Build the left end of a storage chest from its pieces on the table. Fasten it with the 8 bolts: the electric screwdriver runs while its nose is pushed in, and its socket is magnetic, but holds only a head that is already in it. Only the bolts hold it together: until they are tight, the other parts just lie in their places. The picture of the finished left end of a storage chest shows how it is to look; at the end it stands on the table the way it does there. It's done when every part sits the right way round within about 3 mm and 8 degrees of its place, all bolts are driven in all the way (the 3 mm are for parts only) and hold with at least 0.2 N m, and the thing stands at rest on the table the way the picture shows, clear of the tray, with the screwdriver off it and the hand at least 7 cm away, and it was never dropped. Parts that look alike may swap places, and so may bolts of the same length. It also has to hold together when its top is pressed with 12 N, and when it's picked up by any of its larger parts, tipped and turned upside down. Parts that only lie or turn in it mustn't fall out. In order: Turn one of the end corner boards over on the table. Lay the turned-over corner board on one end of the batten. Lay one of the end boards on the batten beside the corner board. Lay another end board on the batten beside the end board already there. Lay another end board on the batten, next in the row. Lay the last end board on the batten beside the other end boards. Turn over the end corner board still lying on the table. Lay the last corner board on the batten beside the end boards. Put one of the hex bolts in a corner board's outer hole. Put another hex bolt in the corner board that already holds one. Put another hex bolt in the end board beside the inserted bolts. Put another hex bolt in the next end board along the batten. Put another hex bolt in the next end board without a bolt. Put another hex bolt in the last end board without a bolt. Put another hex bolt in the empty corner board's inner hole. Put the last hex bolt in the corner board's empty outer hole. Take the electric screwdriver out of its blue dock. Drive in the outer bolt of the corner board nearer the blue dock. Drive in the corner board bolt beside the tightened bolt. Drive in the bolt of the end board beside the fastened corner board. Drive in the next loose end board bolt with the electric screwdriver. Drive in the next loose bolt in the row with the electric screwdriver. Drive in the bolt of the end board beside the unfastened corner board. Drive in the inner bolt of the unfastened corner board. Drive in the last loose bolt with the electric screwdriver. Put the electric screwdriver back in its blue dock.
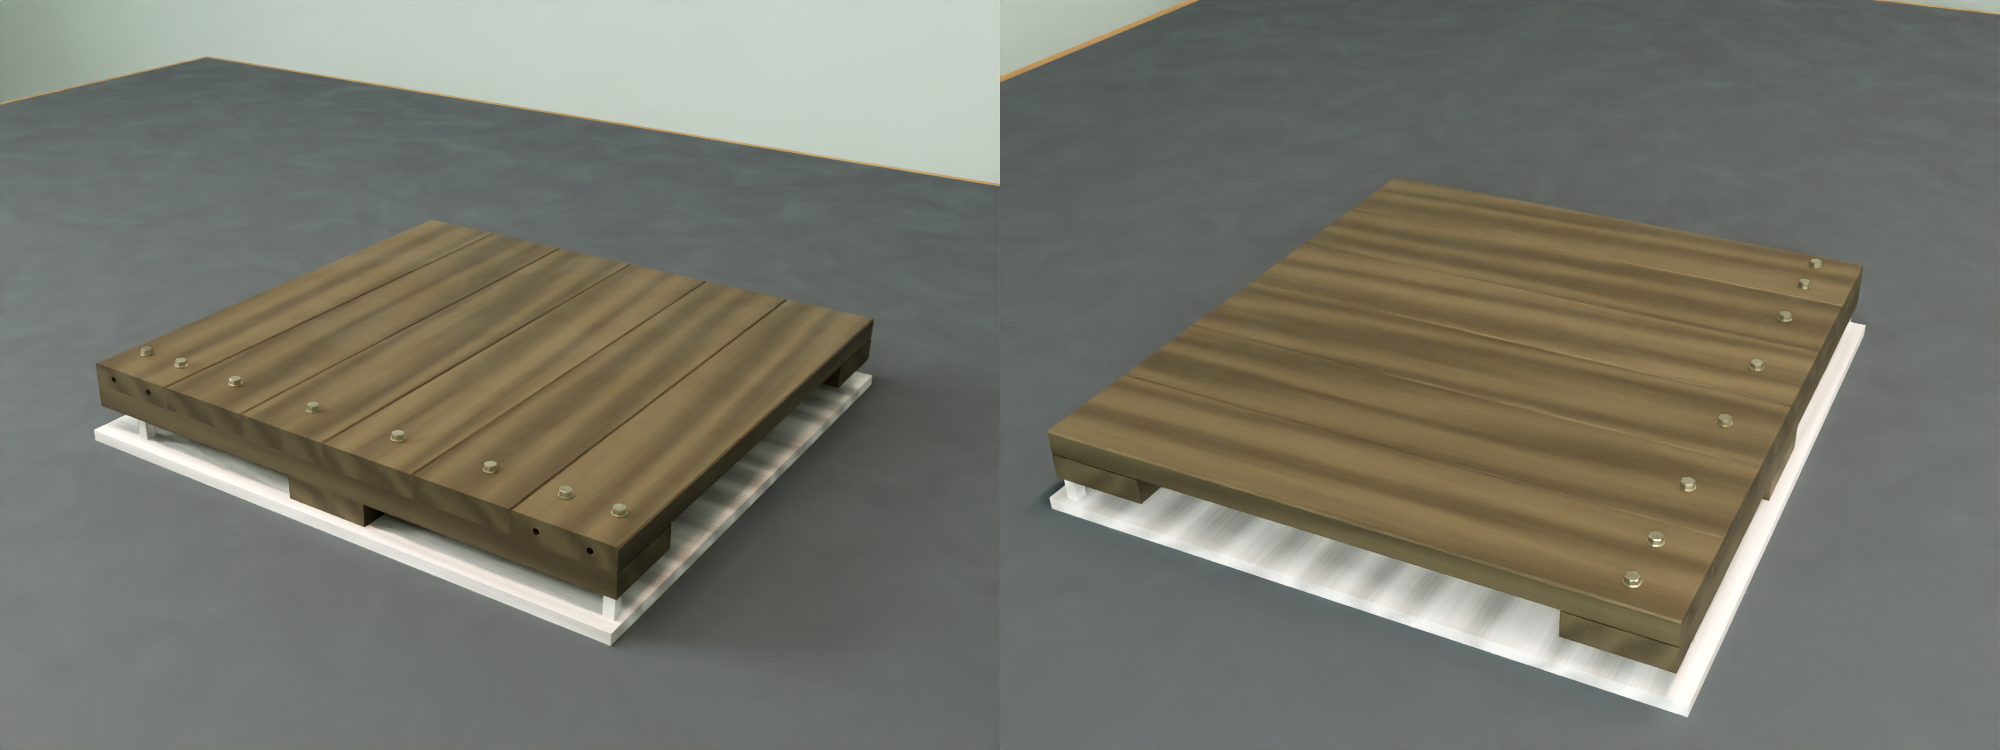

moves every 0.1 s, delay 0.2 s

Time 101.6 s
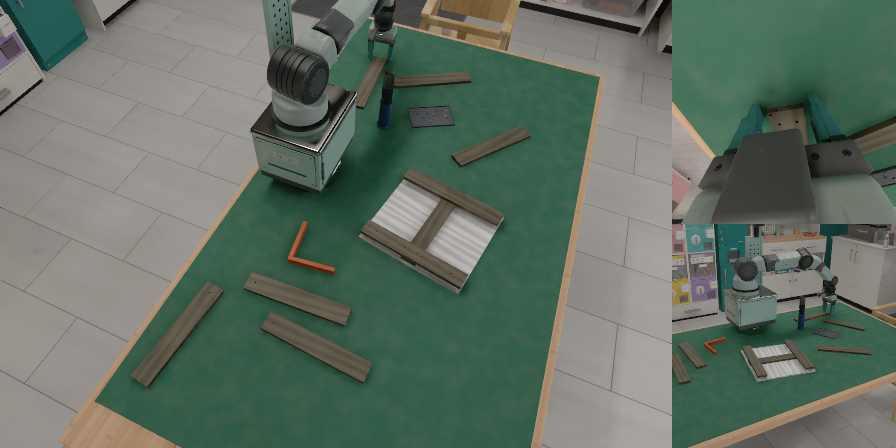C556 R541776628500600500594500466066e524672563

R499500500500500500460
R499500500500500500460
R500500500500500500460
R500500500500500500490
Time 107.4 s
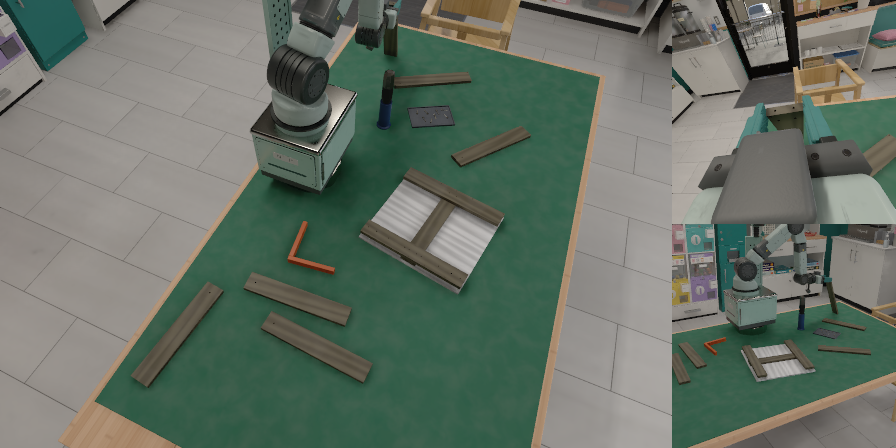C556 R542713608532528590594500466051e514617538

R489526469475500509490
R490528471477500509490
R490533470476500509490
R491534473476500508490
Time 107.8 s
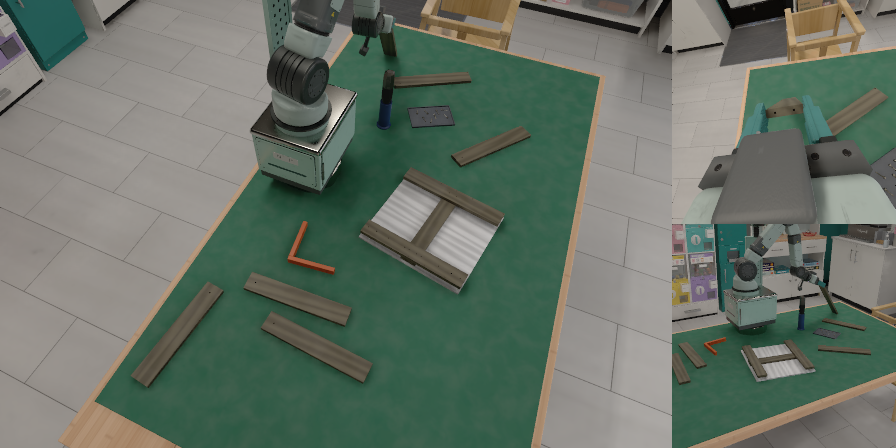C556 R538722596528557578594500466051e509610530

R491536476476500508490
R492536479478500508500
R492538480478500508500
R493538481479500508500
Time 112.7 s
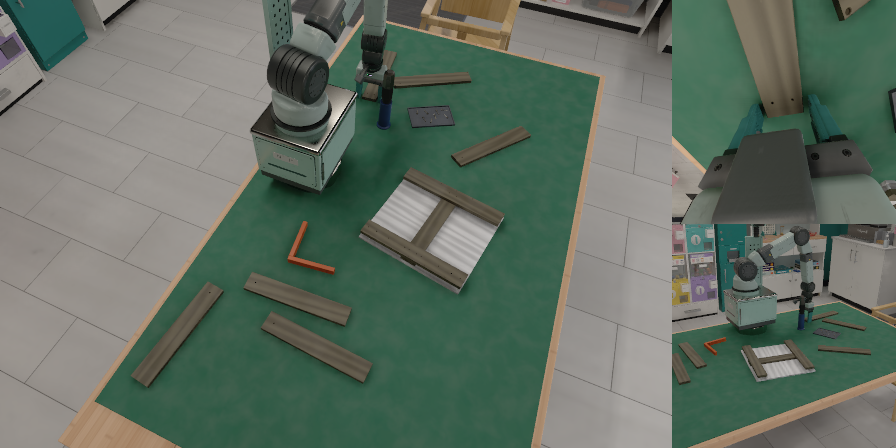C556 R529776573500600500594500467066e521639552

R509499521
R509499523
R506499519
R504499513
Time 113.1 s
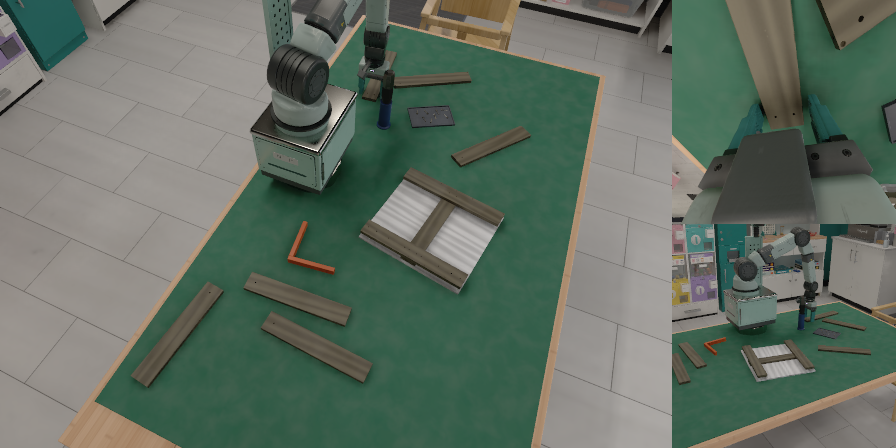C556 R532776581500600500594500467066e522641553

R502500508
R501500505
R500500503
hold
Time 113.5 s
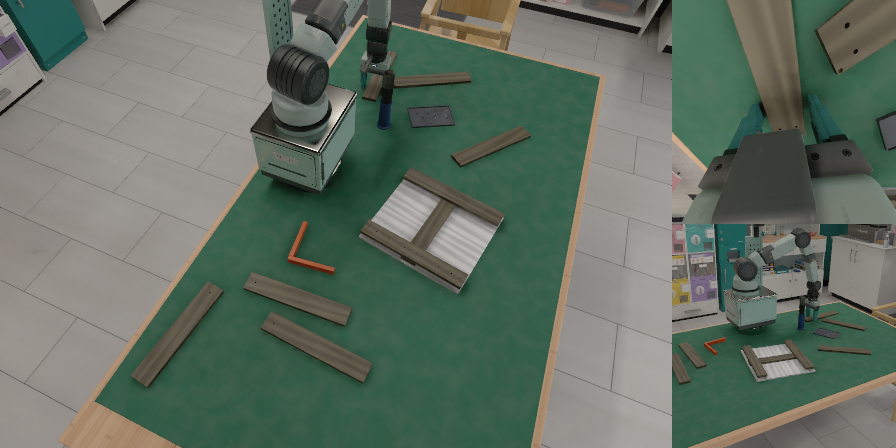C556 R533776584500600500594500467066e522642553

R500500501
R500500500500500500460
R500500500500500500460
R500500500500500500460
R500500500500500500460
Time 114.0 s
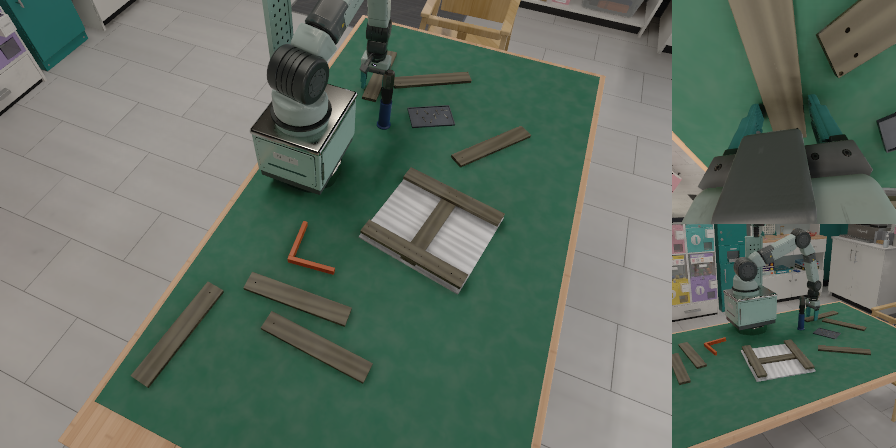C556 R533776585500600500594500467060e522642554

R500500500500500500490
R500500500500500500490
R500500500500500500490
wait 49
R500496500e502497497
R500491500
R502480498
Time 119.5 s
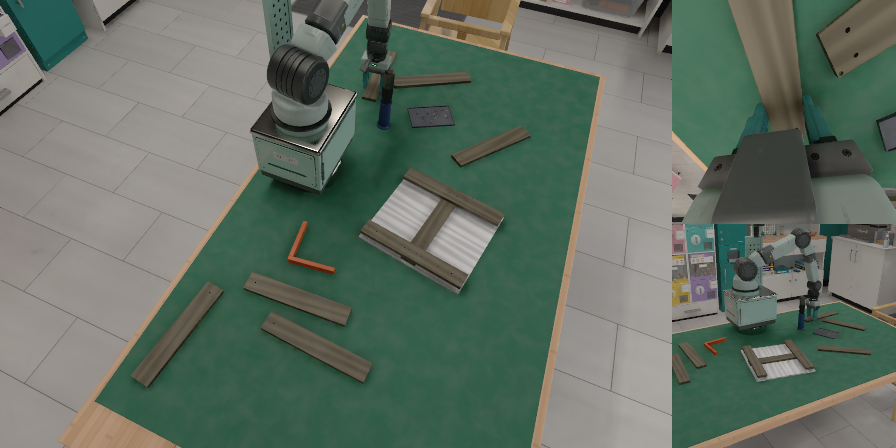C556 R533776585500600500594500467051e523642553

R506468495499501500500
R516464490496501501500
R527470483493501502500
R536478477491502503500
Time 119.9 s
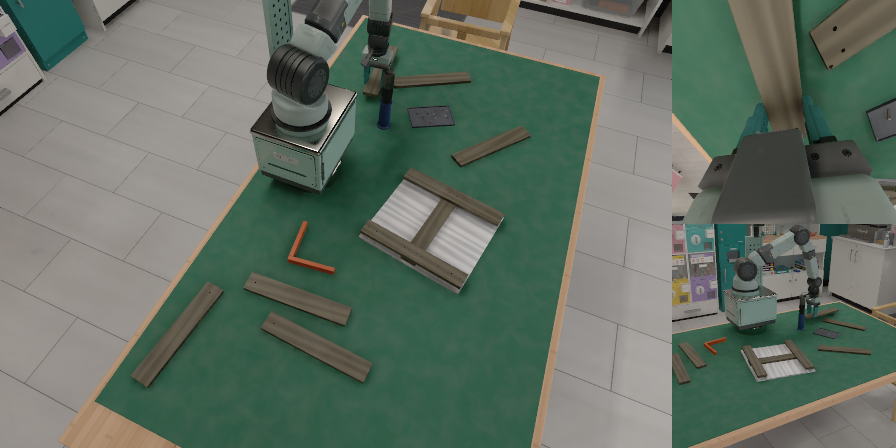C556 R535765583500600499594500466051e523634547

R540483474490502504500
R541487471490502504500
R538490467492502503500
R535492461493502502500
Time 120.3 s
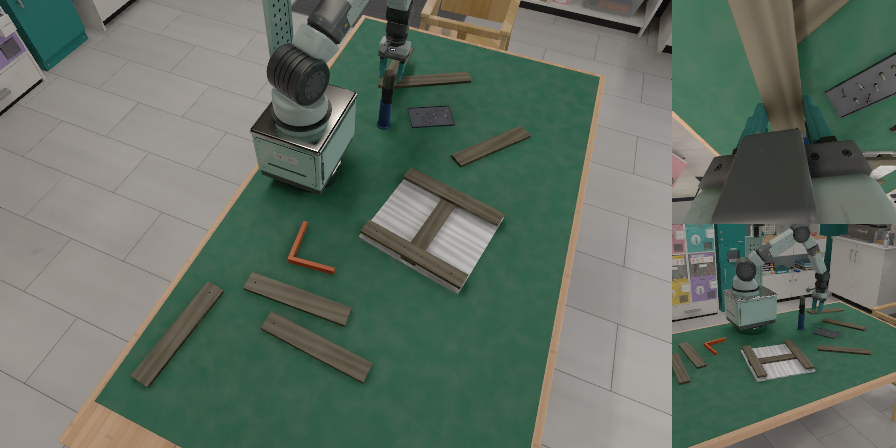C556 R550756573494599485593500464051e532633539

R530492458495502501500
R524493455497502501500
R521494452498502501500
R518496450499502500500
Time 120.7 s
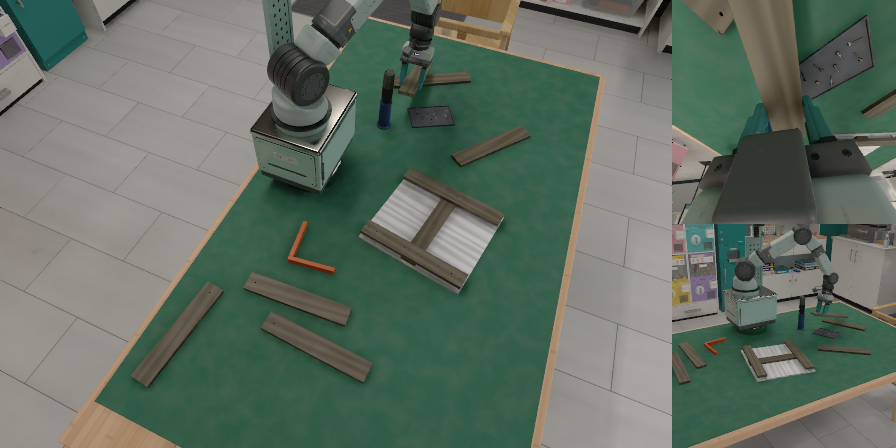C556 R564753557491597477592500462051e538631530

R515497451500502500500
R513499450500502500500
R511500451501502499500
R508500452502502499500
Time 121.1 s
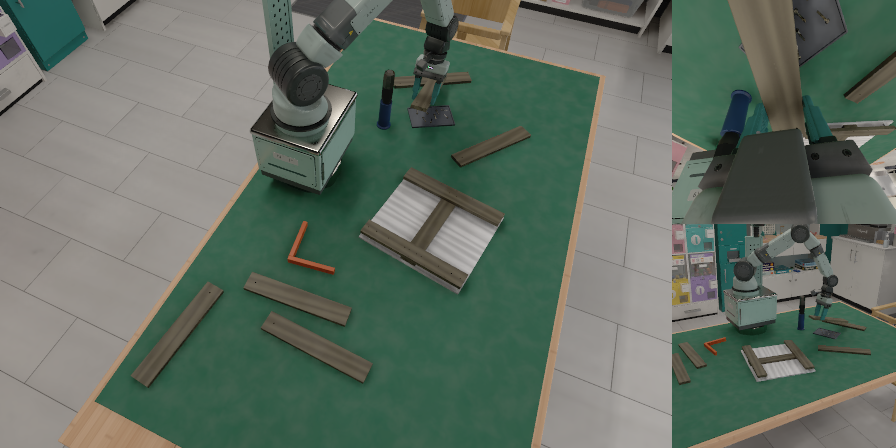C556 R572751533489597476591500459051e542628518

R507500450502502499500
R507500451502502499500
R507501451502502499500
R506500451503502498500
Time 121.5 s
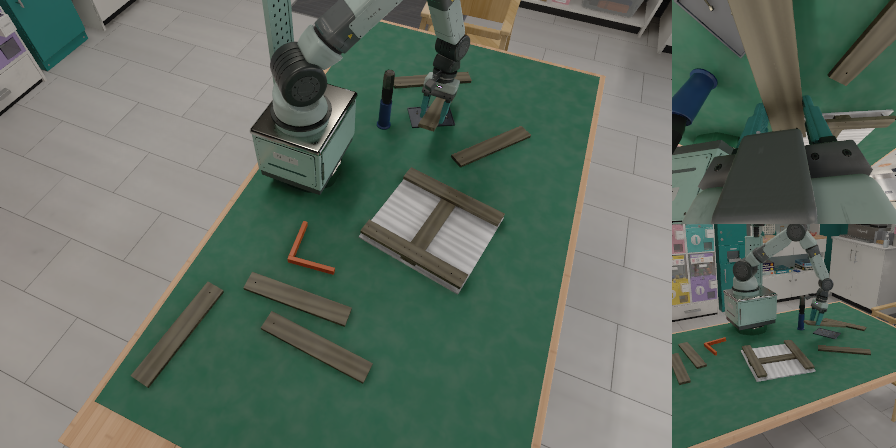C556 R575752512490597479590500456051e545624506

R505500450503502498500
R505500450503502499500
R505500450503502499500
R504500449503502498500
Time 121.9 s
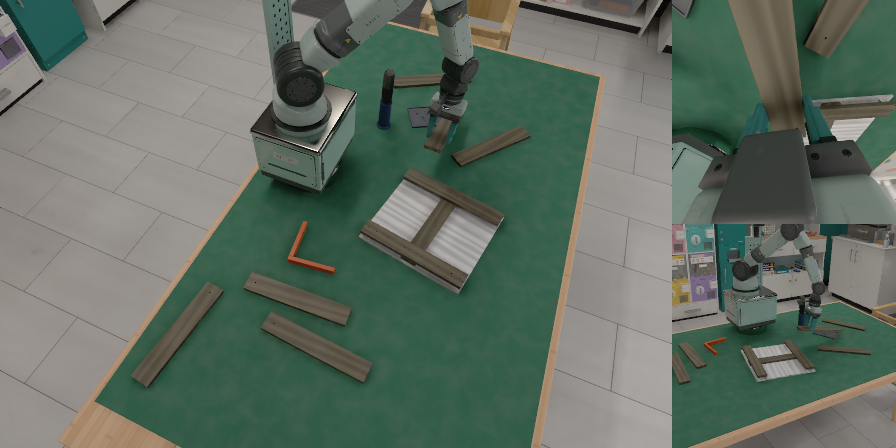C556 R578752494492598483589500454051e546622492

R504501449502502498500
R505501449502502498500
R505501450503502498500
R504501451503502498500
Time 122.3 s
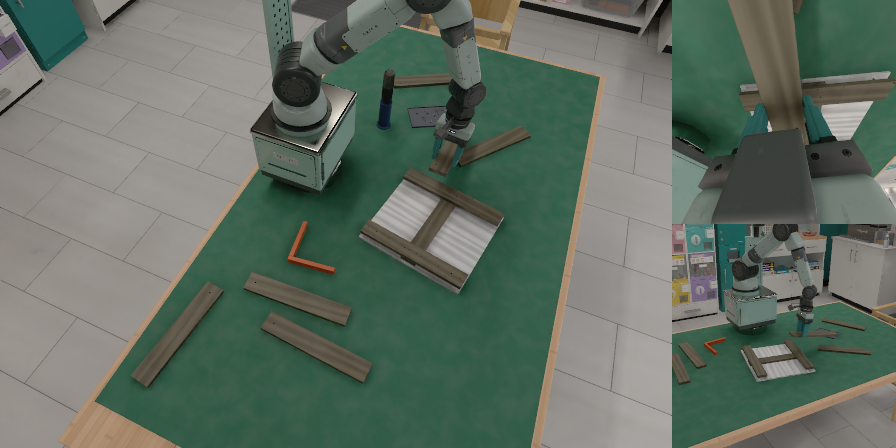C556 R579752472493599487587500451051e546622475

R504502450503502499500
R504502449502502499500
R503502450502502498500
R502502451503502498500
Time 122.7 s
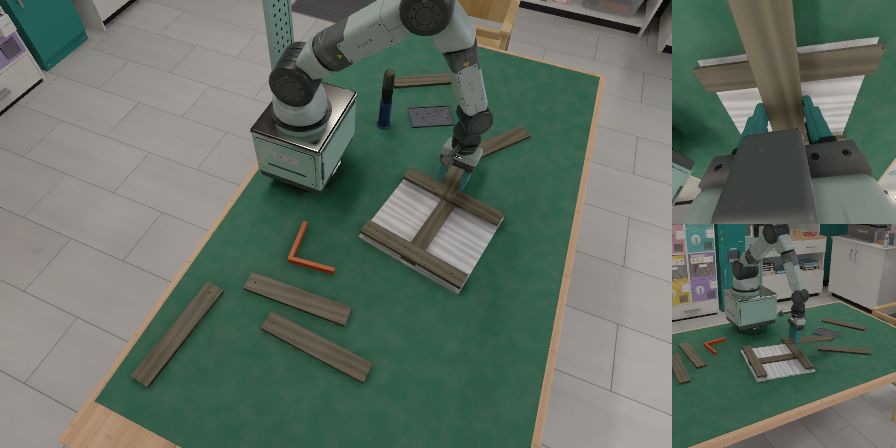C556 R581753448495600492586500448051e543625458

R501501450503502498500
R501500450502502498500
R500501449502502498500
R500502450502502499500
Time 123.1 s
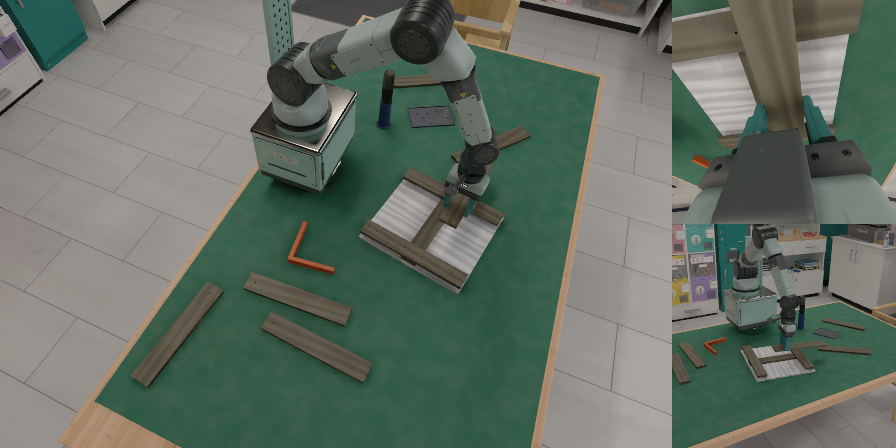C556 R582754430497600495584500446051e538629442

R501502451502502499500
R501504453502502498500
R500508457502502498500
R500512469
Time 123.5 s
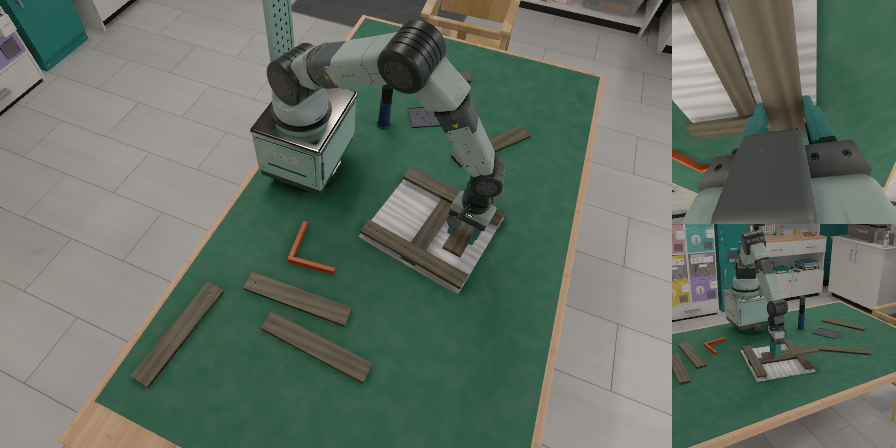C556 R582755406499600499583500444051e533636428

R500514483
R500511495
hold
hold
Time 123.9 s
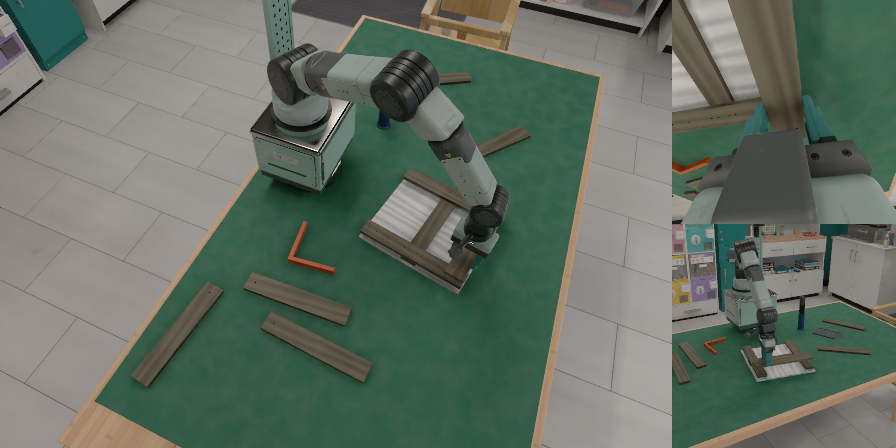C556 R582760397500600500582500443051e532642423

hold
hold
R500500500501500500500
hold
hold
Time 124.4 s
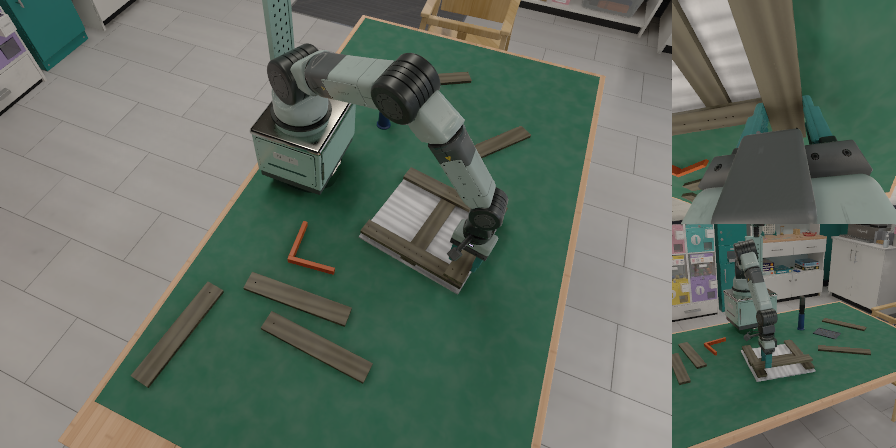C556 R582760397500600500582500443051e532643423

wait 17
R501500501
R502503502
R502507504
R503510505
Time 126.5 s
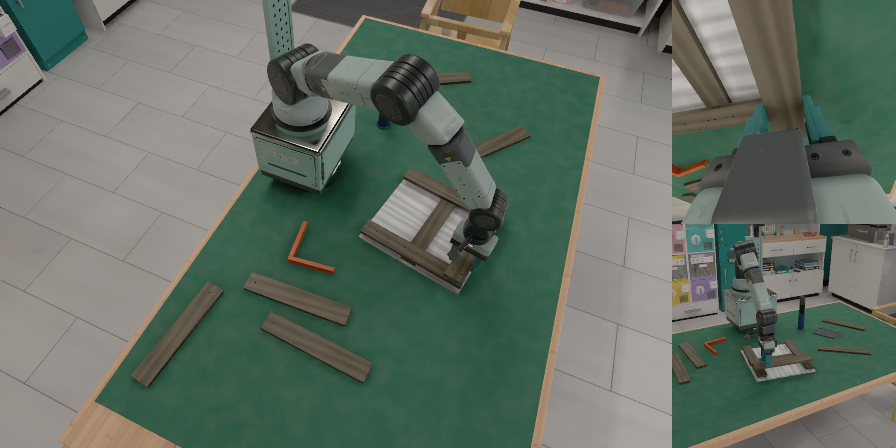C556 R583761397500600500582500443051e532643423

R503511505500499500500
R503510504
R502508502
R501506501
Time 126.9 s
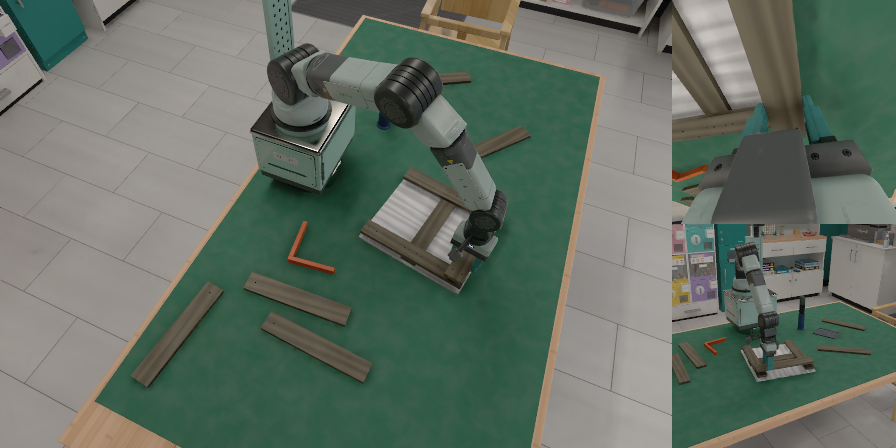C556 R584765399500600500583500444051e535646423

R501504500
R501503501
R500502501
hold
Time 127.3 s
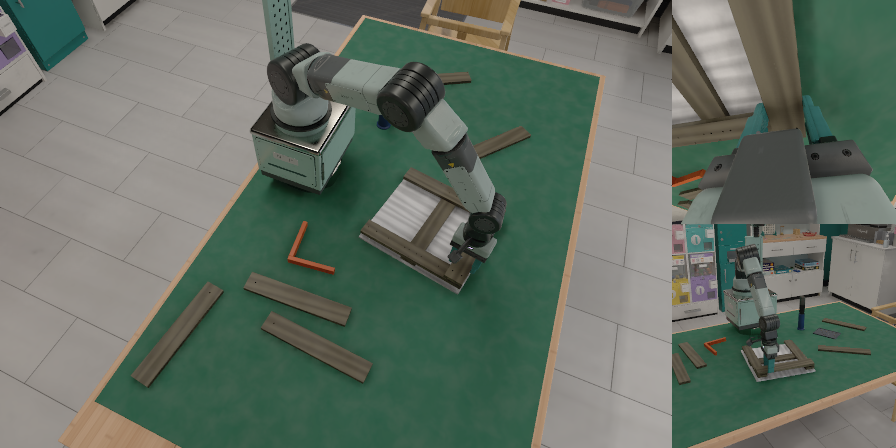C556 R584767400500600500583500444051e536648423

hold
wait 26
R500500499
hold
hold
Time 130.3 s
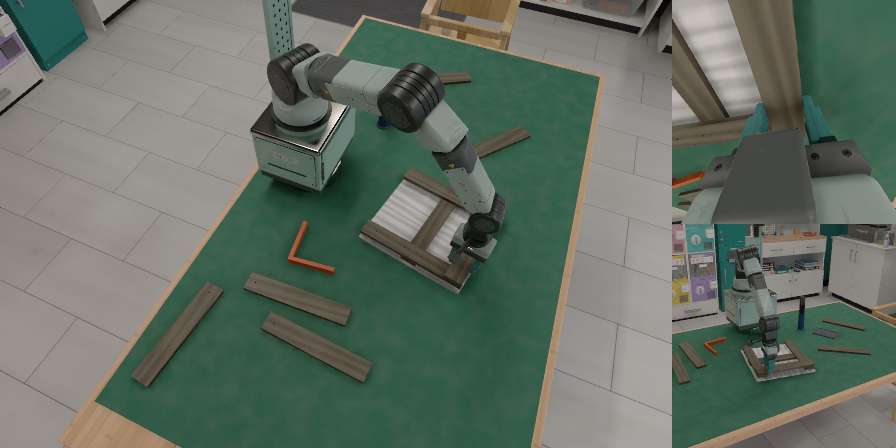C556 R584768400500600500583500444051e536648423

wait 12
R500500500500500500515
hold
hold
hold
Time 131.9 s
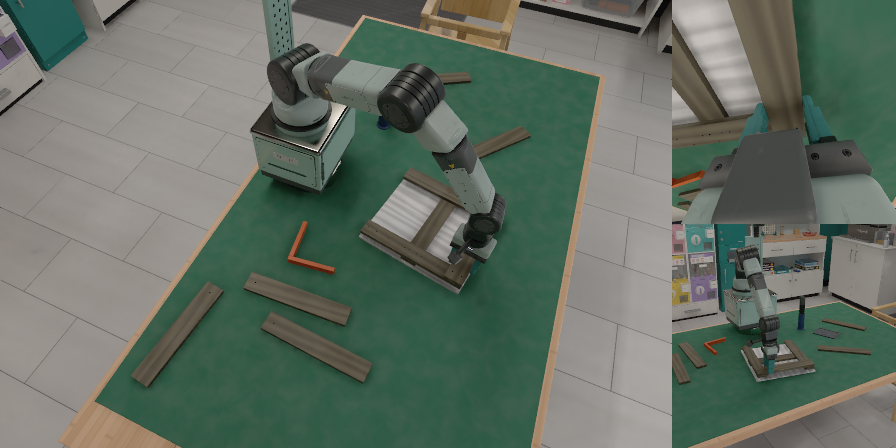C556 R584768400500600500583500444061e536648423

R500498500
R500494500
R501491503
R503491513
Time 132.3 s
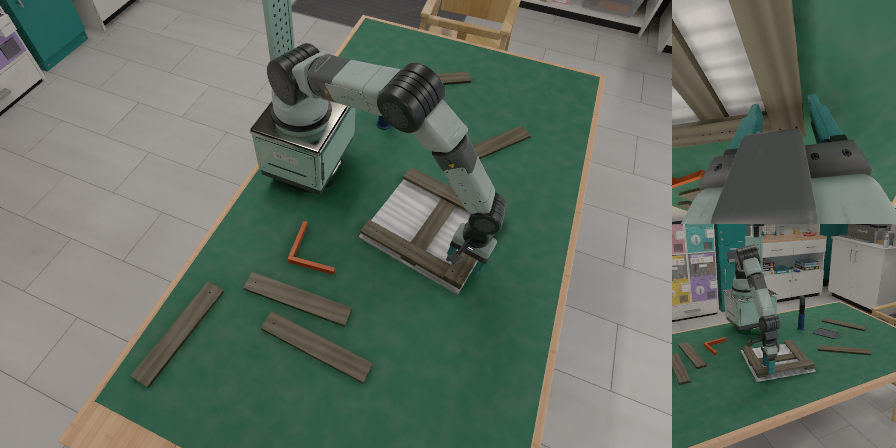C556 R584767400500600500583500444066e535647423

R505493525
R506497535
R506499539
R506499537
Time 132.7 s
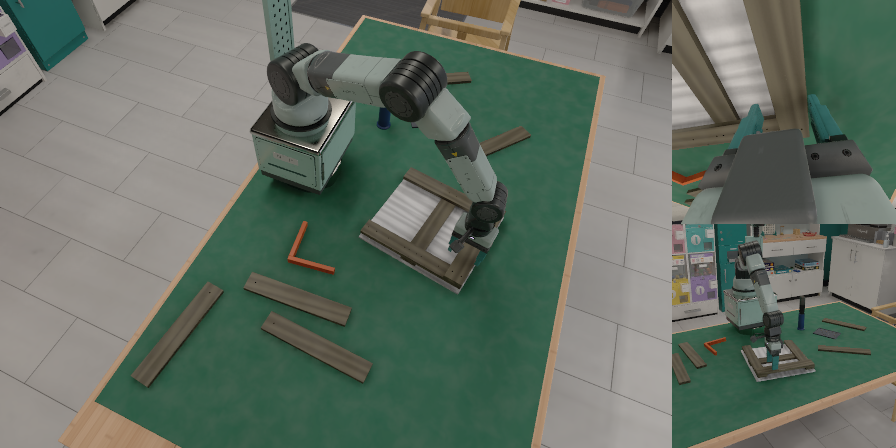C556 R586764411500600500583500444066e537642428

R505501529
R503505518
R501508508500500499500
R500508502
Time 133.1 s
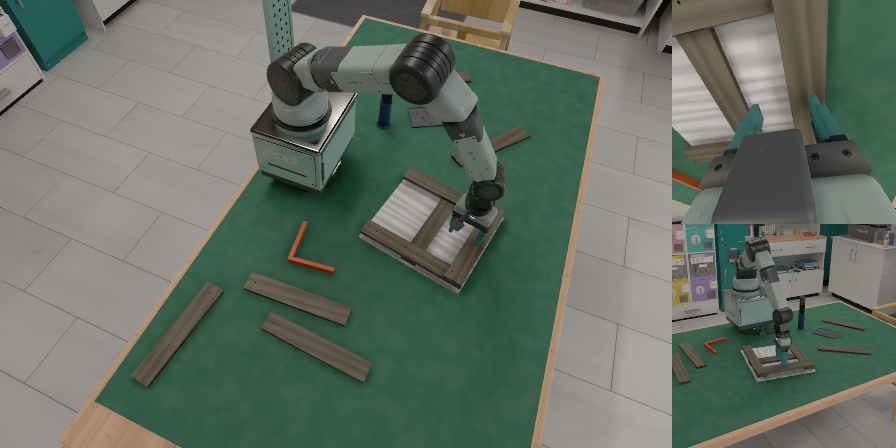C556 R588765421500600500583500444066e542640435

R501505500
R501503500
hold
hold
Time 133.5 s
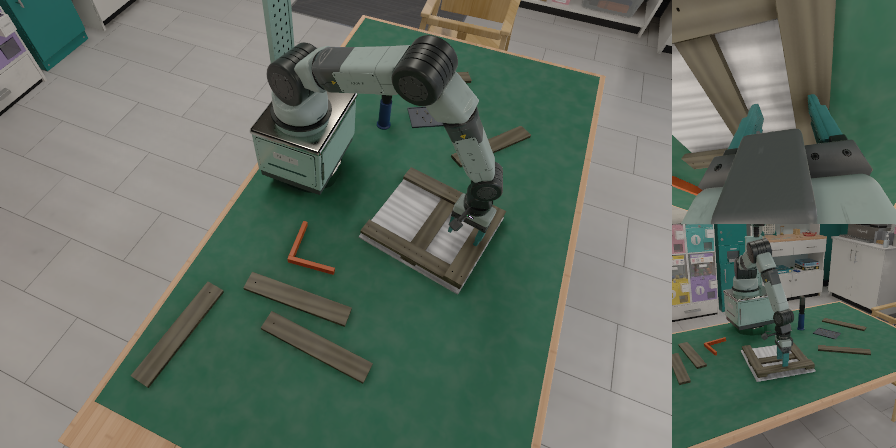C556 R588767422501600500582499443066e542641435

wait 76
R500501501
R500496501
R500489502
R501478508500501501500
R504472518499503501500
R507479533498506502500
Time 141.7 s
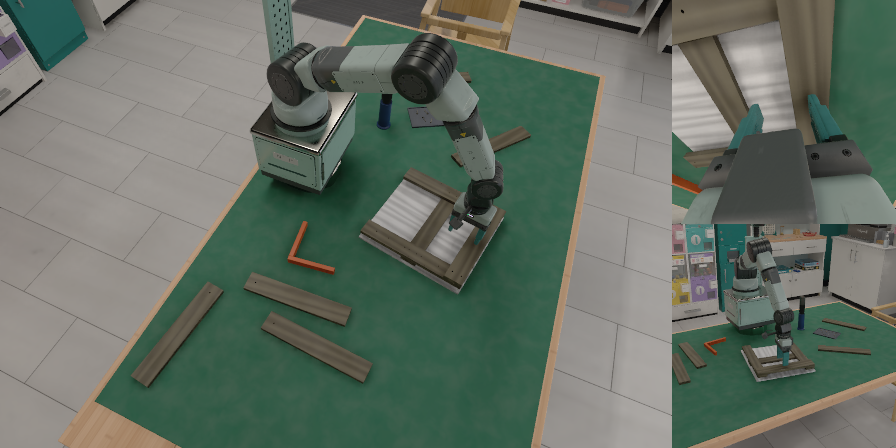C556 R588762423500600500582500443066e541638436

R508493544497508503500
R509500550497509503500
R510502549497509503500
R511502550497509503500
